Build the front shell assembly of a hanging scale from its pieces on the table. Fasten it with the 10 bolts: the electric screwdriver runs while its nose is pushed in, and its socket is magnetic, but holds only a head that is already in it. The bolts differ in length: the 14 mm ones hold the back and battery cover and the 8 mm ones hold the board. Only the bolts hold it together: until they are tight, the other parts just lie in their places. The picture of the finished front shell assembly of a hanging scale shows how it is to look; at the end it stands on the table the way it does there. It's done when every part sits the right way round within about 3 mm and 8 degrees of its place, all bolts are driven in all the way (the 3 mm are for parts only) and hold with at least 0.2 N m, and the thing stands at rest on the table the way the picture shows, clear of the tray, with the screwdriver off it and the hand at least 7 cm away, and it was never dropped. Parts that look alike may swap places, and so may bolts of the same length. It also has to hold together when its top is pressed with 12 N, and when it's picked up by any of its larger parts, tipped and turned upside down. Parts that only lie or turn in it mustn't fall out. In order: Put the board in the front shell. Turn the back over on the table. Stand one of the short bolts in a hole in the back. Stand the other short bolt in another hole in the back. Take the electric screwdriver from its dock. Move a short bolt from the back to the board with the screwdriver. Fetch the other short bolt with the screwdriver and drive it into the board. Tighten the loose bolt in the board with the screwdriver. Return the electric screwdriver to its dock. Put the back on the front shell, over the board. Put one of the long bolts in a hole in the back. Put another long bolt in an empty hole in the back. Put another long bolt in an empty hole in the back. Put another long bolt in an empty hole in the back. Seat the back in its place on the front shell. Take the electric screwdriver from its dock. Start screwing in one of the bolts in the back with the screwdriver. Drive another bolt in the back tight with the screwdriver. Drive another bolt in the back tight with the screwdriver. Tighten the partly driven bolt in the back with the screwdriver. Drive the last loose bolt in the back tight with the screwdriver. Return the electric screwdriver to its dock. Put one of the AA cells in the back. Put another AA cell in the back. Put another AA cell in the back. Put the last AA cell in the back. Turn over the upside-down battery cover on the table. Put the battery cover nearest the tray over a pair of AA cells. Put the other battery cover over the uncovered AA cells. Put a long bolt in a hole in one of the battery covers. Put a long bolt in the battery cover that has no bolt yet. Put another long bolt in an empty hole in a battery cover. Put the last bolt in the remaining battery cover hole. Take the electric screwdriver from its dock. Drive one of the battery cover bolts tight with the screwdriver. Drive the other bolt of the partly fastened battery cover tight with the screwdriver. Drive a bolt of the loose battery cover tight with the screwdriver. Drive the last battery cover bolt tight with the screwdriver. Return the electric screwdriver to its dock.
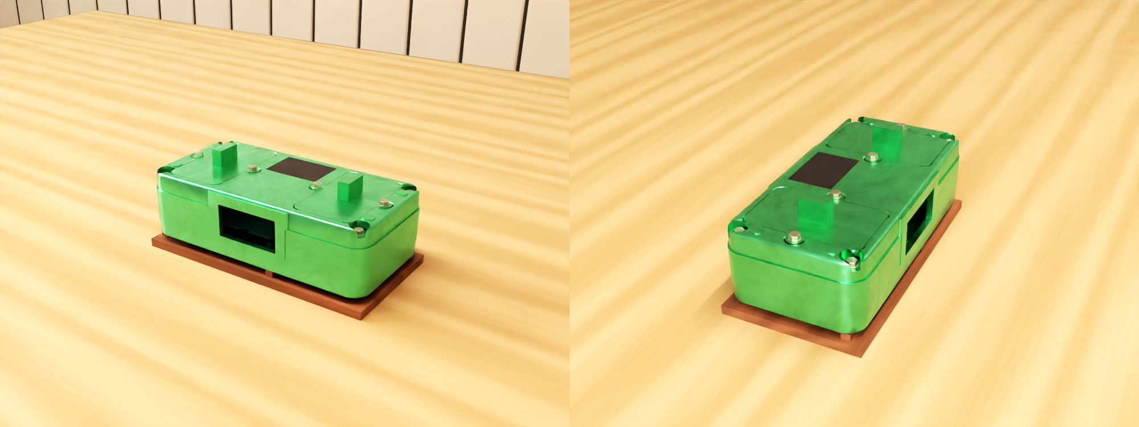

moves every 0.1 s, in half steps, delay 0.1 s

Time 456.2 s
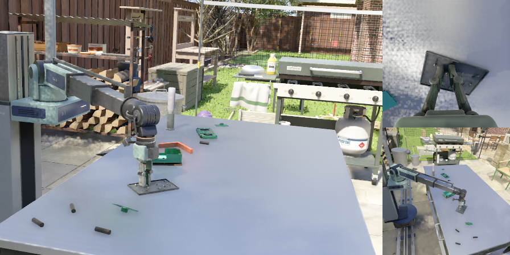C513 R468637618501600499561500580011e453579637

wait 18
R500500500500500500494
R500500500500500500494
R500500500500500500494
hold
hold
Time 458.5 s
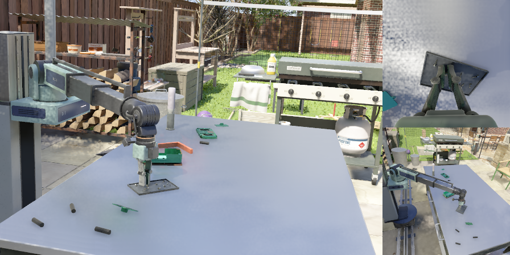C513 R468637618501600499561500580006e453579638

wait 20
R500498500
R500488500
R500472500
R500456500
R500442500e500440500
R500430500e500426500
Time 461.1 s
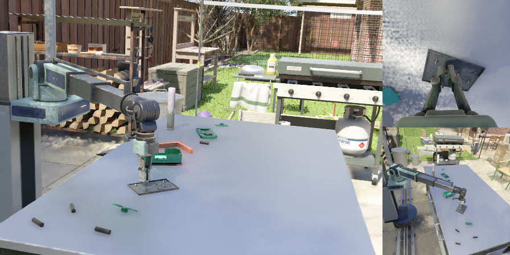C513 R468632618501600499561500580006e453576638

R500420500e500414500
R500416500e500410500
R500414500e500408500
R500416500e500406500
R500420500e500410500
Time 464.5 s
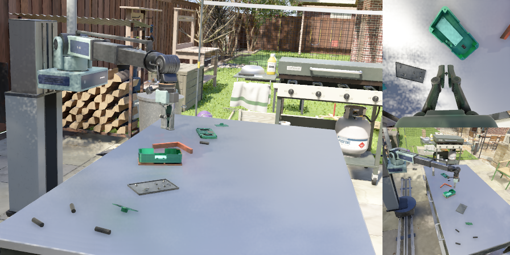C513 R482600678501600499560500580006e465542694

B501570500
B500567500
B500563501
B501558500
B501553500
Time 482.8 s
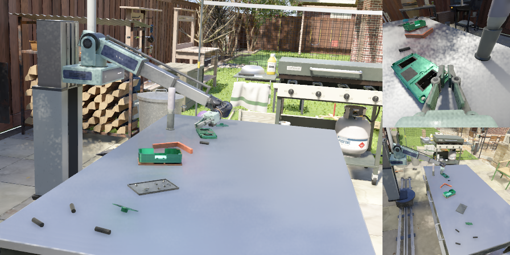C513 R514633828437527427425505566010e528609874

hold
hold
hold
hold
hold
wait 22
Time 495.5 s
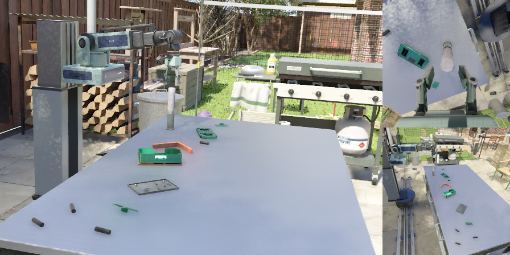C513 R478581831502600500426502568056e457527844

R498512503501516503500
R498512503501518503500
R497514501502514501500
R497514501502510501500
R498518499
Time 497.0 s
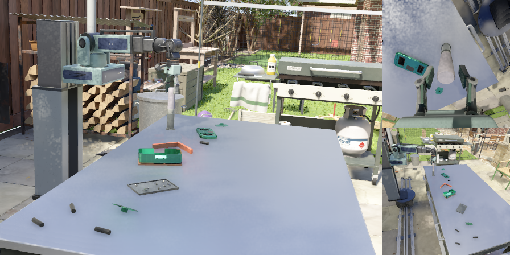C513 R477591832501600501436500576056e457535844

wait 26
R500500500500500500460
R500500500500500500460
R500500500500500500460
R500500500500500500460
R500500500500500500463
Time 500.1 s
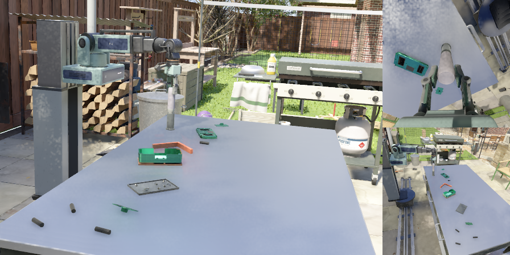C513 R477591832501600500436500576037e457535844

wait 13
R500494500
R500484500
R502464501
R502444501
R503428499
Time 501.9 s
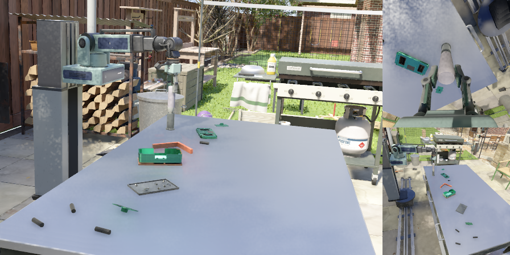C513 R478588832501600500436500576037e457534844

R501420498
R500418500
R500418500
R503424499
R506434499
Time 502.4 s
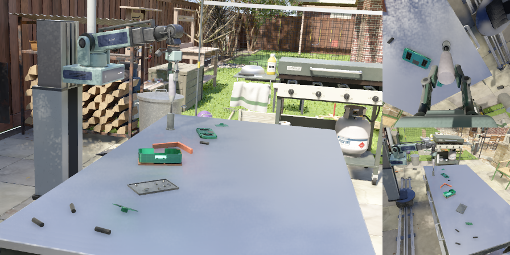C513 R478572832501600500436500576037e458521844

R518452498
R534470496
R557492495
R578508492
R598524491
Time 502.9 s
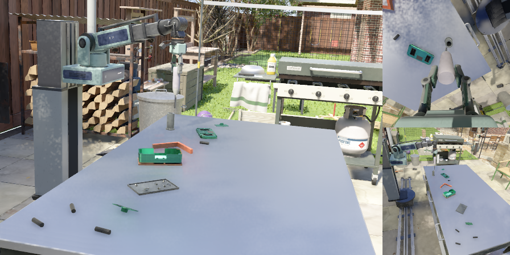C513 R484565831501600500436500576037e463513843

R612536488499500497500
R617546487
R613550490
R596552490
R575552493
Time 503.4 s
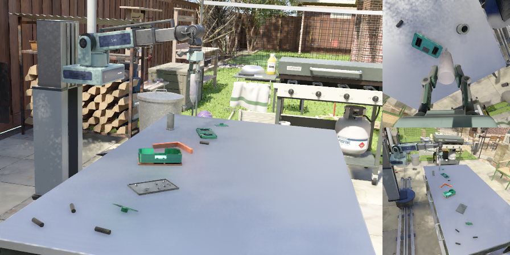C513 R507574829501600500436501577037e483519840

R547548495
R524544497
R507534500
R502526501
R499516502
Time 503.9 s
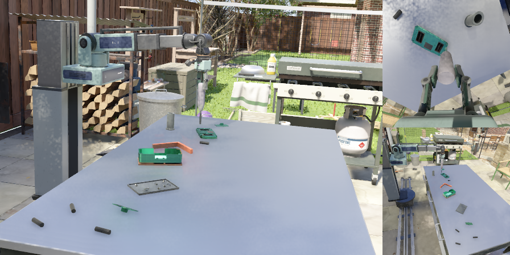C513 R515584828502600500436501577037e493528839

R500510500
hold
hold
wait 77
R498498499
R492500497
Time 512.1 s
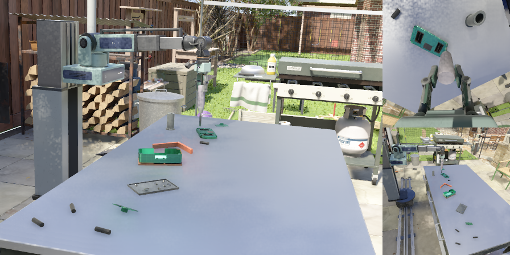C513 R515586828502600500436501577037e493530839

R485502494
R481504492
R481504492
R487504494
hold
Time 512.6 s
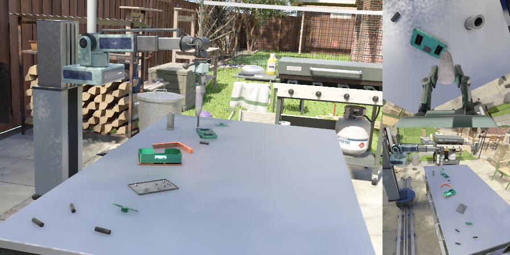C513 R512587827502600500436501577037e491531838

R498500499
hold
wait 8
R500500500
R500502500
R500506500
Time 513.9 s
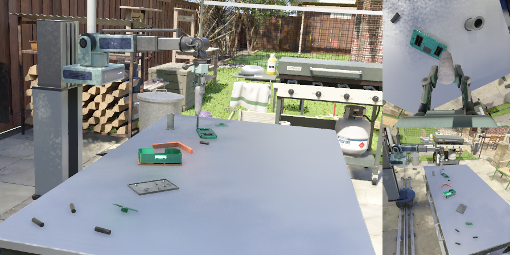C513 R512587826502600500436501577037e490532838

R499508502
R499510502
R499510502
R500508500
R500510500
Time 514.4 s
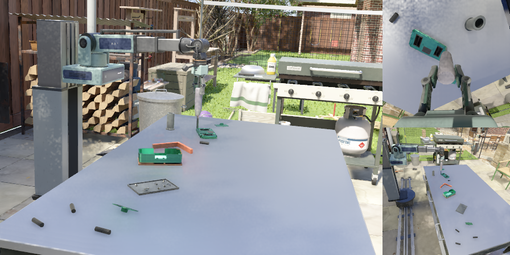C513 R512589827502600500436501577037e490533838

hold
hold
hold
R500502500
R500496500
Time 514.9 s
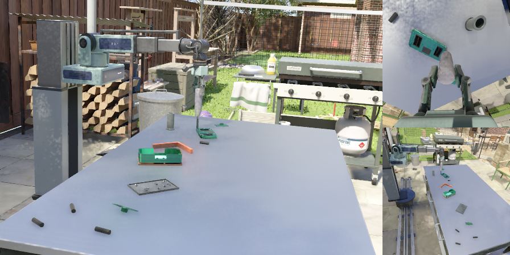C513 R512590827502600500436501576037e490534838

R500488500
R500480500
R503474502
R514470507
R524474511
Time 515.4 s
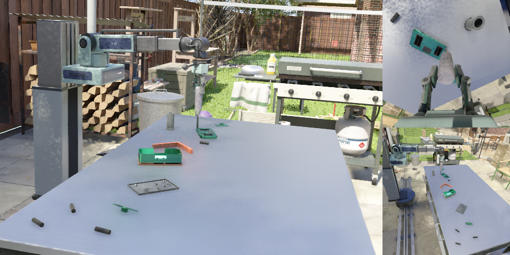C513 R512587827502600500436501577037e490532838

R522482510
hold
hold
R500496500
hold
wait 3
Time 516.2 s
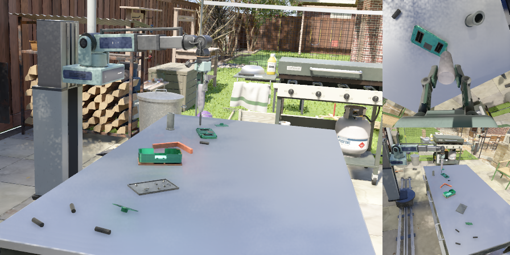C513 R515584828502600500436501577037e493529839

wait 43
R498496499
R497496491
R493494478
R490492457
R487490438
R482488413
R475486394
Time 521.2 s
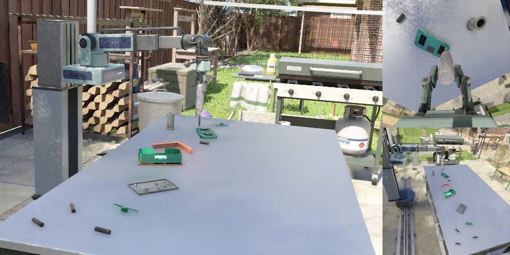C513 R514584822502600500436501576037e492529834

R470484376
R466484368
R464484364
R465484363
R465482363
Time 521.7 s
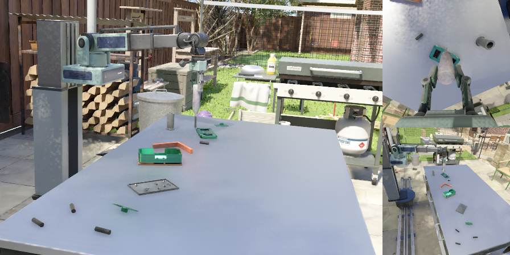C513 R508581797502600501436501576037e488526811

R465482363
R465484363
R466484364
R466484364
R466482364
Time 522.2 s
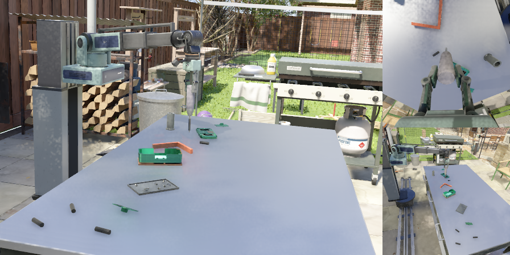C513 R501578768502600500436501576037e484524785

R466480364
R466480364
R466482364
R464484364
R464486364
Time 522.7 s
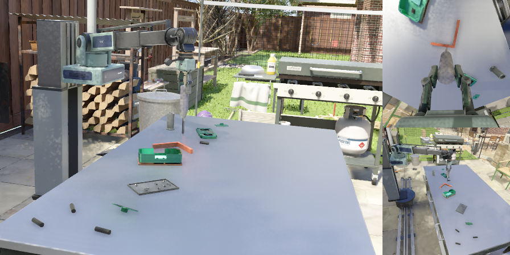C513 R495575739502600500436501576037e479521758

R464486364
R465486363
R463488362
R465490366
R468494372
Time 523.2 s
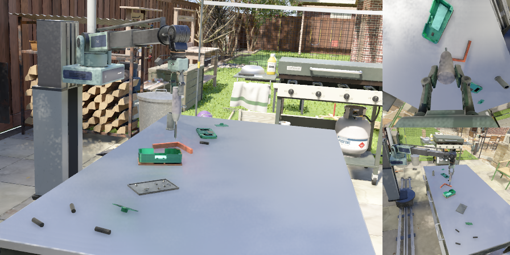C513 R488573710502600500436501576037e474518731

R471500389
R477506409
R483516436
R491522460
R496524481
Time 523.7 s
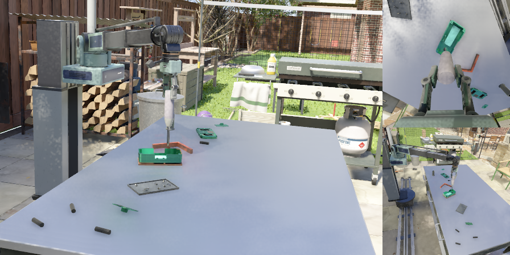C513 R482574688501600500436501576037e470519709

R497522493
R498514499
R499508502
hold
hold
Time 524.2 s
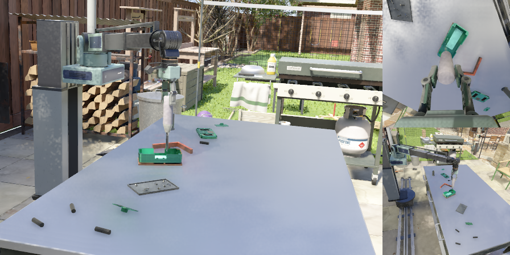C513 R482578685501600500436501576037e470523707

hold
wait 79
R500498500
R497502501
R497508501
R494516501
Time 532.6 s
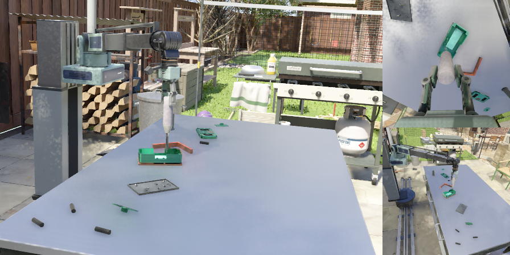C513 R481579685501600500436501577037e470524707

R494522501
R494522501
R497518501
R499514502
R500512500
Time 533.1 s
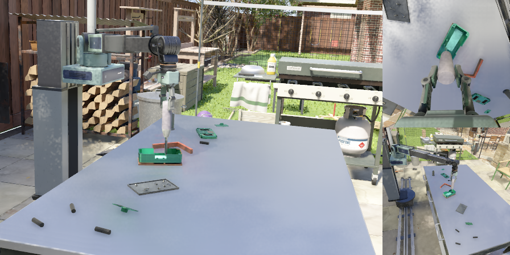C513 R481584685501600500436501577037e469528707

R500508500
R500504500
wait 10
R500498500
R501500498
hold
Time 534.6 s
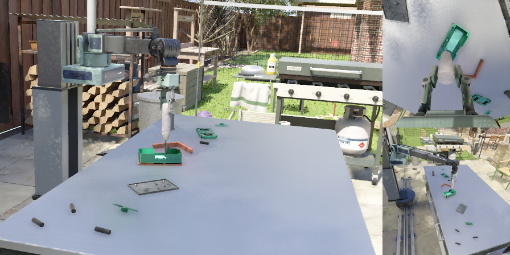C513 R481586685501600500436501577037e469530707

R501500498
R500500500
hold
hold
hold
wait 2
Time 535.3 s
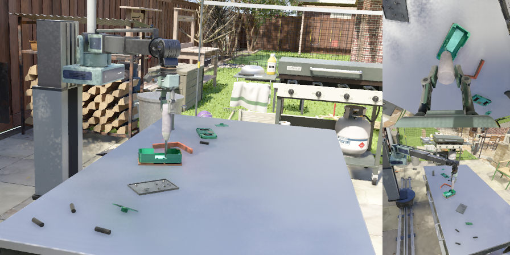C513 R481586685502600500436501577037e469530707

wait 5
R498498503
R497500508
R494500508
R493500503
R495498497
R498498492
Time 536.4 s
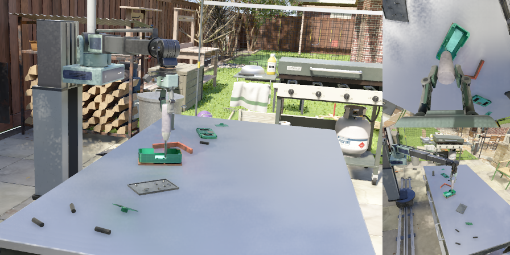C513 R480586686502600499436502576037e468530708

R504498493501500503500
R508498496
R508498503
R504498505
R500498507
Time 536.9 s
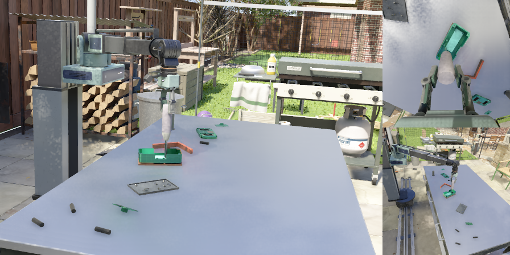C513 R481586685501600500436500577037e469530707

R494498506
R492498502
R492498497
R497498493
R502498494
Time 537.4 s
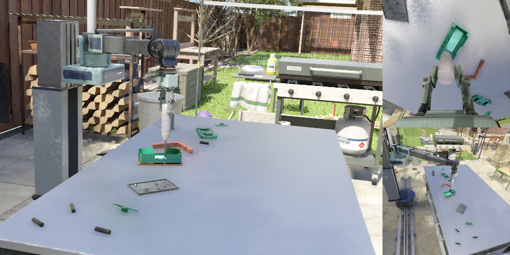C513 R480586686502600499436502576037e468530708

R505498496
R506498499
R505498503
R501498506
R497498505
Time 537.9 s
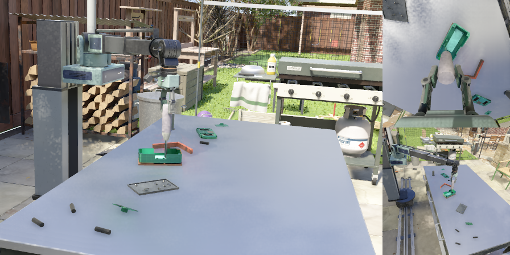C513 R481586685501600500436501577037e469530707

R493498503
R494498498
R498498496
hold
R501498498
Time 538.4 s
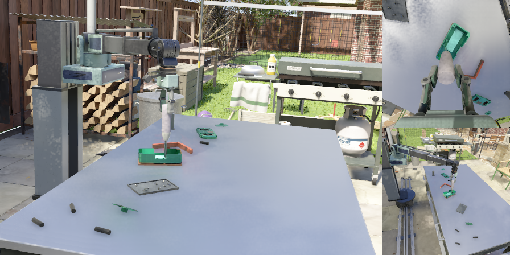C513 R480586686502600500436502577037e468530708

hold
R502498501
hold
hold
hold
hold
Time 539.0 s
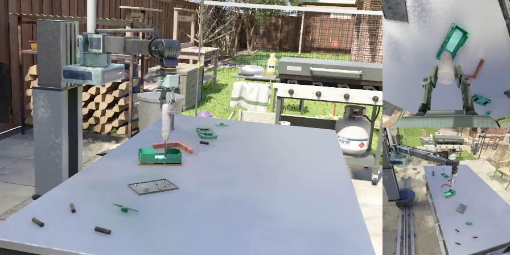C513 R481586686501600500436501577037e469530707

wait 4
R500500500
R498504499
R498506499
R500508500
R500510500
hold
hold
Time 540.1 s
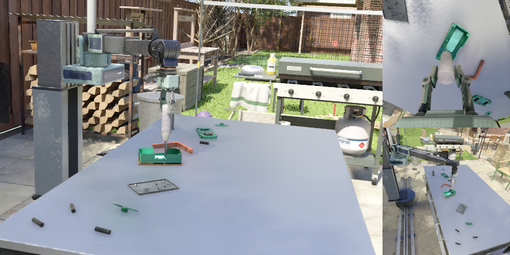C513 R481587686501600499436501577037e469531707

hold
hold
hold
hold
hold
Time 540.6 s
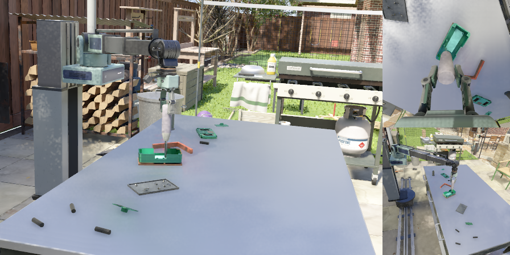C513 R481587686501600499436501577037e469531707

hold
hold
R500504500
R500498500
R500496500
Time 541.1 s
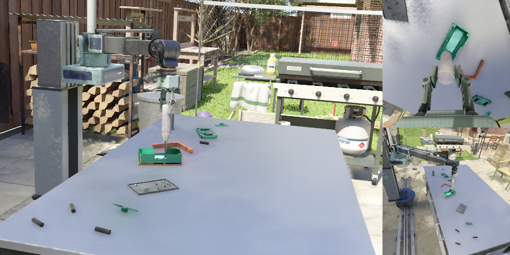C513 R481587686501600499436501576037e469531707

R500496500
hold
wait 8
R493498503497500498500
R487500508496500492500
R476502515490500486500
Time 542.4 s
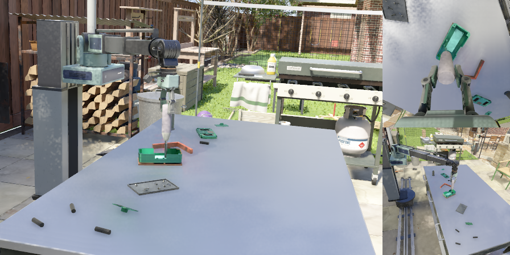C513 R480587686502600499436502576037e469531708

R464504521486500478500
R455506527482500473500
R450508531481500470500
R451510530481500470500
R456510526484500474500
